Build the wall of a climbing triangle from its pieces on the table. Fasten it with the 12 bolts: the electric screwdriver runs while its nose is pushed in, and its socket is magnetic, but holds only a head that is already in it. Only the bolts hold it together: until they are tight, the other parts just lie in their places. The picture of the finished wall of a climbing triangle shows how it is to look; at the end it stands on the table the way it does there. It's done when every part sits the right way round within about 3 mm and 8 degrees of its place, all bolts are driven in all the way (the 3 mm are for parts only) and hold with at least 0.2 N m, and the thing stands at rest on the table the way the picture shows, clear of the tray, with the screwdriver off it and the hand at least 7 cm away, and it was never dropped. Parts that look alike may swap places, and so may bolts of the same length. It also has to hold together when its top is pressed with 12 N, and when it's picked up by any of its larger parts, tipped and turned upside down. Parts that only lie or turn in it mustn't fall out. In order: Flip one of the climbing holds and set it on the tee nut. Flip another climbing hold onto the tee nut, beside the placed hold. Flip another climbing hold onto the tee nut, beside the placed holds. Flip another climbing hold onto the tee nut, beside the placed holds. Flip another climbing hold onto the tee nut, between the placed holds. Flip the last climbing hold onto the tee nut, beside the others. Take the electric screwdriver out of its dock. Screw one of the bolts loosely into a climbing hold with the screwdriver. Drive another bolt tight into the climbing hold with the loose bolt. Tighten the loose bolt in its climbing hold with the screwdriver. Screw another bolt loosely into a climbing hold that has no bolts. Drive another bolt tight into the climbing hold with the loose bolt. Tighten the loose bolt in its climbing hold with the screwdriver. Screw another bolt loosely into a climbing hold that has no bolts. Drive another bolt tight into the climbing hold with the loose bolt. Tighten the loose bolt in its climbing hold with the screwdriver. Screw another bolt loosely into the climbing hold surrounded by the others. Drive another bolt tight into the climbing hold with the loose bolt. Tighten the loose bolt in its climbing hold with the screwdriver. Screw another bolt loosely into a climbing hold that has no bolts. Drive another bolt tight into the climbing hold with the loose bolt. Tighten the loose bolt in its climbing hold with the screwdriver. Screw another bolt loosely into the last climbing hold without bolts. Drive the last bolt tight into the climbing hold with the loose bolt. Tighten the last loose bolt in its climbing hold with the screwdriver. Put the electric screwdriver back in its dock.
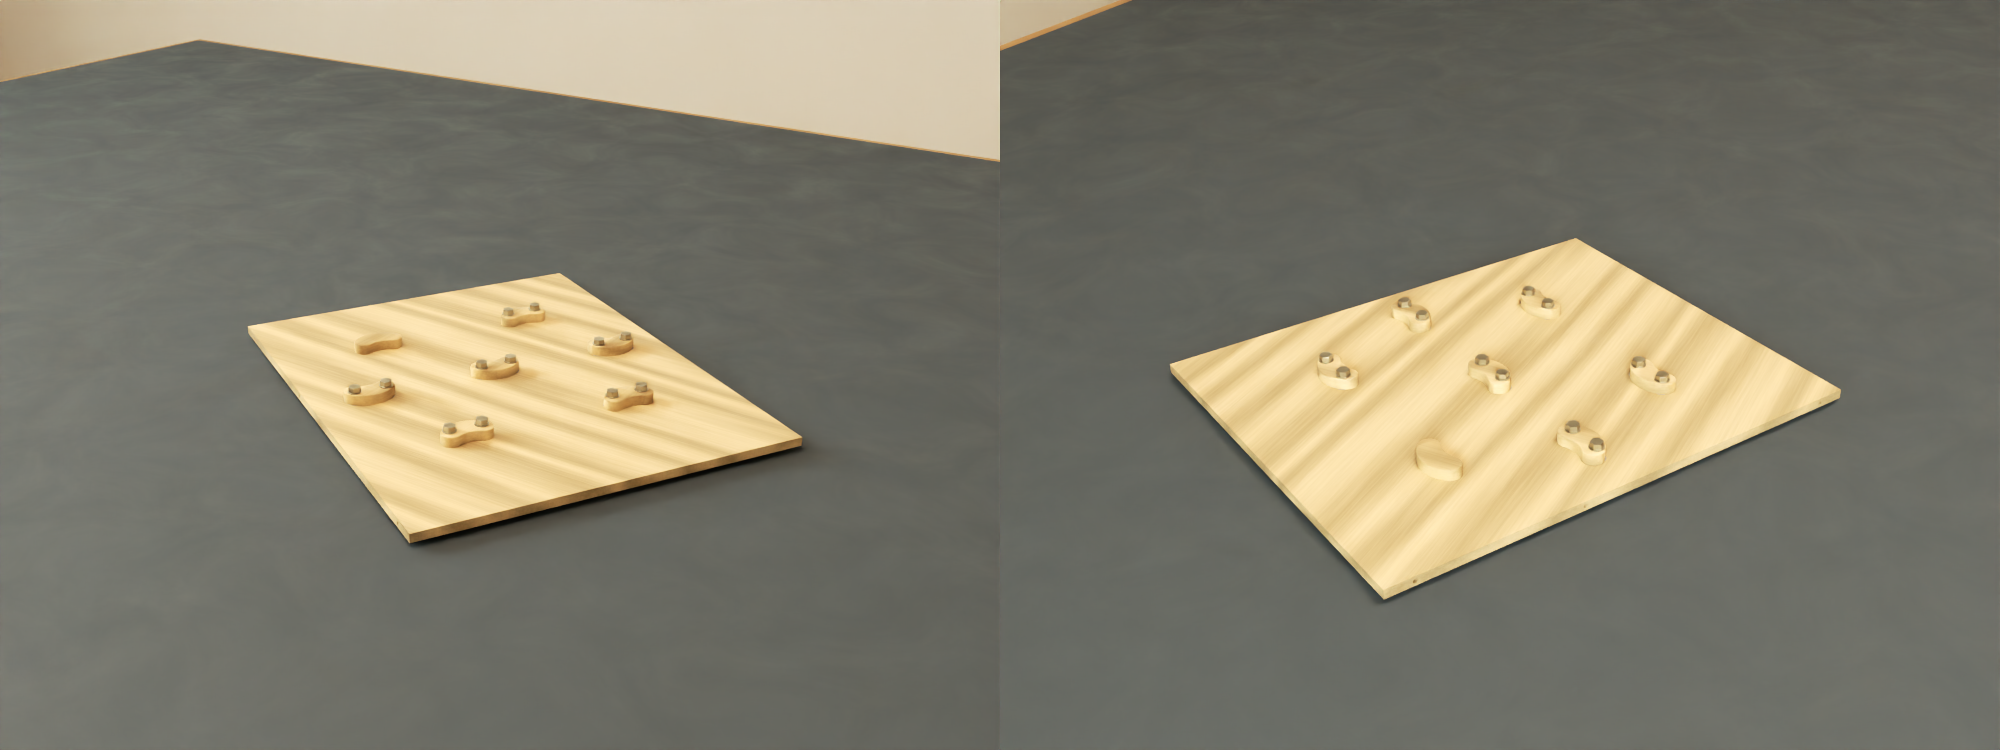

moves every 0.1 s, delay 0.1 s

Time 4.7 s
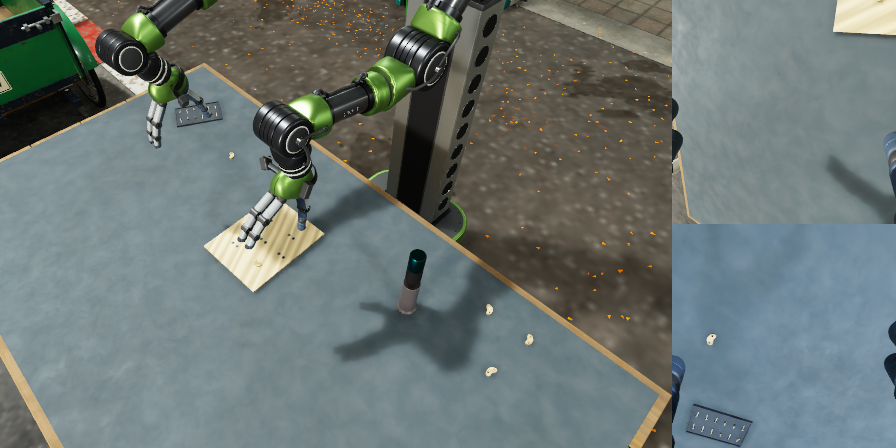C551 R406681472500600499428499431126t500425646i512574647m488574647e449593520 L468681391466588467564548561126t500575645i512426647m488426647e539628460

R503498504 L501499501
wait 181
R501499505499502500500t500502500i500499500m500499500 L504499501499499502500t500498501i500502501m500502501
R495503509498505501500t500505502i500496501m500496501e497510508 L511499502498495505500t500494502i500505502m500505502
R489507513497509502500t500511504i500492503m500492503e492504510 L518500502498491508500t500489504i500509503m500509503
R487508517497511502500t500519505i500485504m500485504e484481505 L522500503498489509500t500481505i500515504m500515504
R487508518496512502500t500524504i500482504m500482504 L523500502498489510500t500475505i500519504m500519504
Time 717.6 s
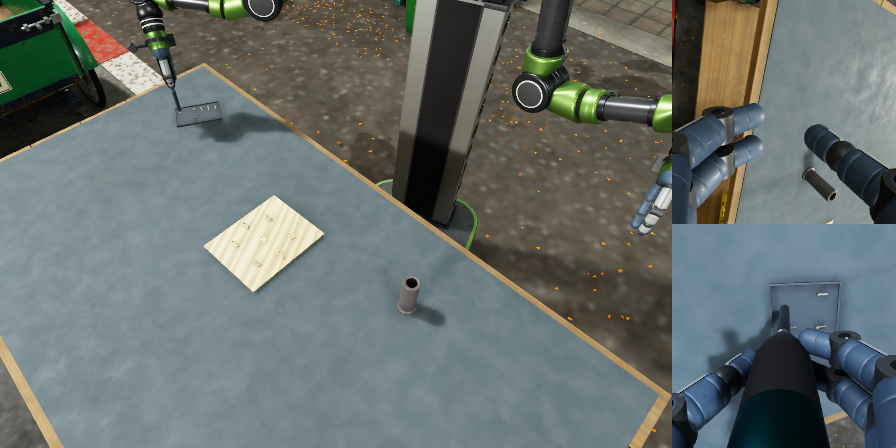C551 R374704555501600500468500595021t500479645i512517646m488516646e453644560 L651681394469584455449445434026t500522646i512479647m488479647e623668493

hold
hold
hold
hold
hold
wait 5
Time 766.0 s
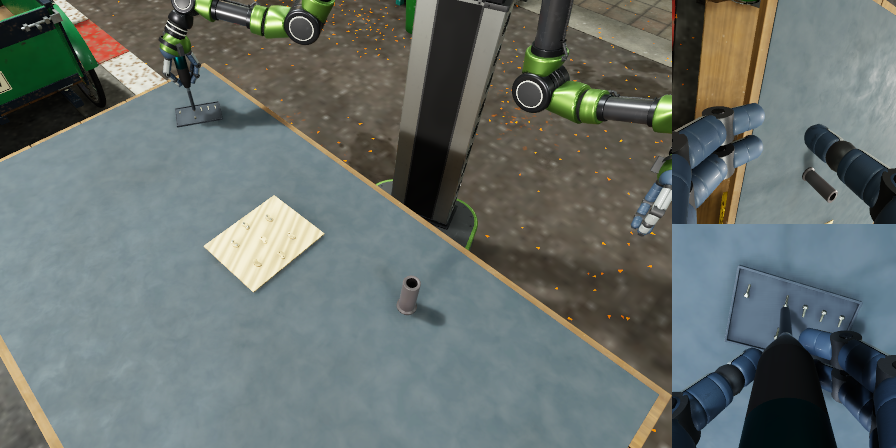C551 R380713568501600500579499561022t500480646i512518646m488519646e479661559 L651681394469584455449445434026t500522646i512479647m488479647e623668493

R494502502500466501500
R493501502500455500500
R492500502500448500500
R491500502500444500500
R490500502499446500500
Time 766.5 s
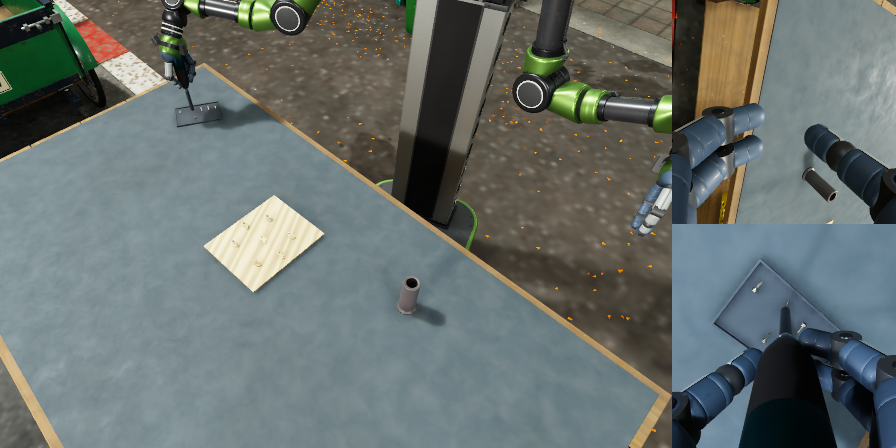C551 R378714569501600501540498591022t500480646i512518646m488519646e469656563 L651682394468584455449445434026t500522646i512479647m488479647e623668493

R489500502499451500500
R488499502499462500500
R487499503499476500500
R486499503
R486499503
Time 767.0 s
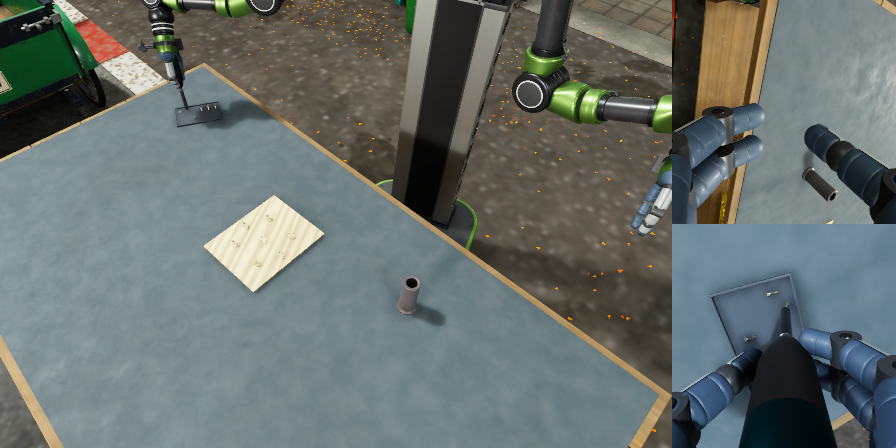C551 R373714570501600501487499599022t500480646i512518646m488519646e454644566 L651681394468584455449445434026t500522646i512479647m488479647e623668493

R487499502
R489499502
R491498501
R494497501
R496494501
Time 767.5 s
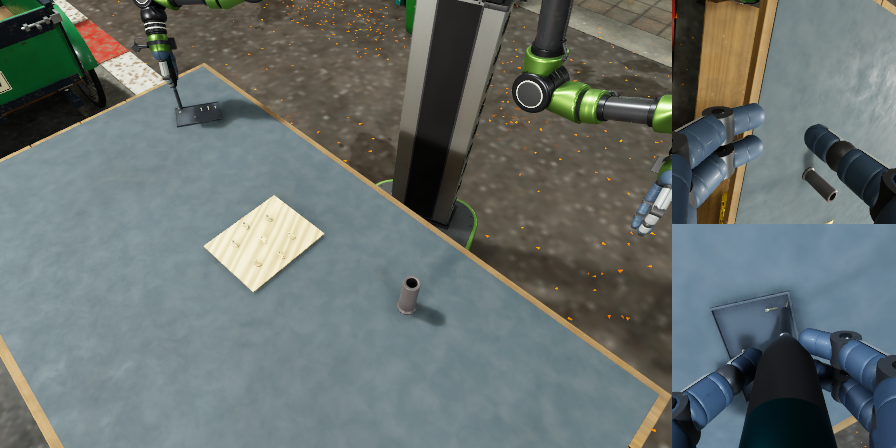C551 R368714570501600501485499599022t500480646i512518646m488519646e446636568 L651681394469584455449445434026t500522646i512479647m488479647e623668493

R498492501
R501491502499501502500
R505492503498503504500
R510494505496507508500
R516495506493512513500
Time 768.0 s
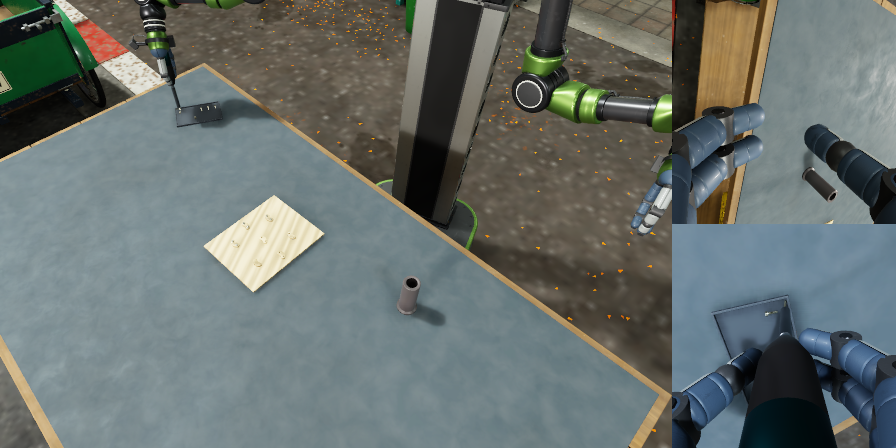C551 R368713571499600500487500599022t500480646i512518646m488519646e447636568 L651681394469584455449445434026t500522646i512479647m488479647e623668493

R524496508489517519500
R532498508485522525500
R539501507483525529500
R543505505481528532500
R543511502481529534500
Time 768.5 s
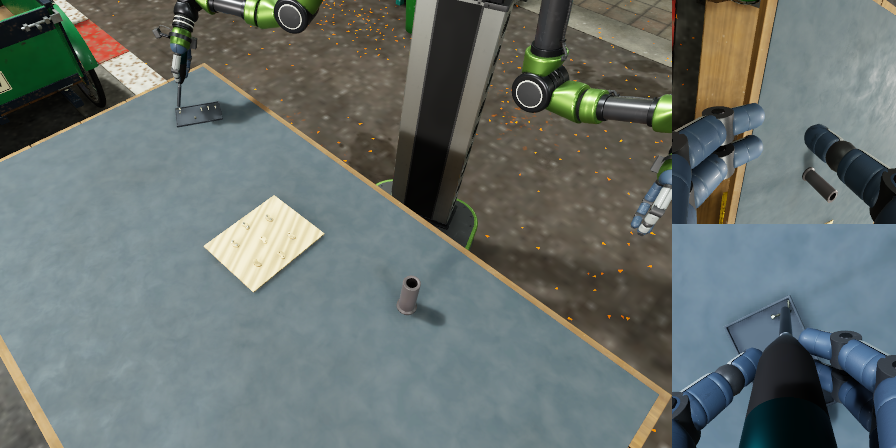C551 R377713573469594488510516598022t500480646i512518646m488519646e472657567 L651681394469584455449445434026t500522646i512479647m488479647e623668493

R542517499480530535500
R539523496481530534500
R536527493481529533500
R531530492483527530500
R526530492485525526500
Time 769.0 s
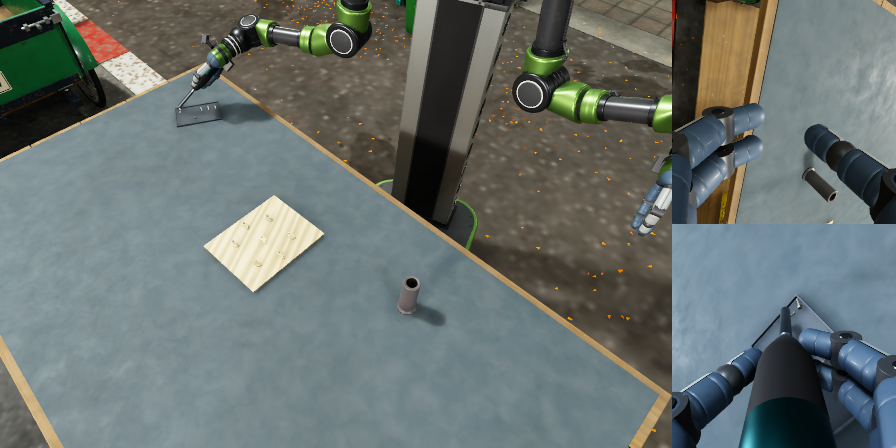C551 R391719571426566487530549582022t500480646i512518646m488519646e508669555 L651681394469584455449445434026t500522646i512479647m488479647e623668493

R520527494487521521500
R515521495490516516500
R511515497494511511500
hold
hold
